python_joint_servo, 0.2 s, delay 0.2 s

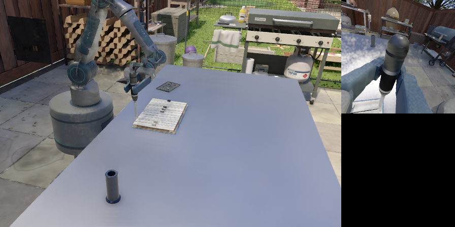R joints -4 15 129 -64 85 -32, 369 -197 194, -24 -92 -32, -97 26 -3, 27. Torso joints 6. Base. Camera 831 -1270 668, -21 87 -45, 97 26 4
arm.servo_j([-0.077, 0.263, 2.250, -1.119, 1.491, -0.564])
arm.gripper.move(0.027)
torso.move(0.006)
base.move(0.000, 0.000, 0.000)

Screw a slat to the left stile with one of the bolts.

arm.servo_j([-0.043, 0.354, 2.184, -1.104, 1.563, -0.552])
arm.gripper.move(0.000)
